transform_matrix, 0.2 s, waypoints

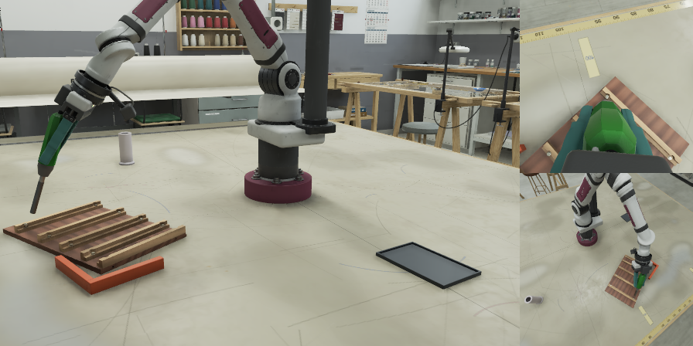R 526 56 164, 52 -21 -83, -37 -93 0, 29. Camera 574 1058 379, -43 -87 -26, -90 44 0
matrix: 0.767 -0.371 0.524 0.526 -0.307 -0.929 -0.209 0.056 0.564 0.000 -0.826 0.164; gripper: 0.029

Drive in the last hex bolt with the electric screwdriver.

matrix: 0.765 -0.371 0.526 0.530 -0.306 -0.929 -0.210 0.049 0.566 0.000 -0.824 0.165; gripper: 0.000
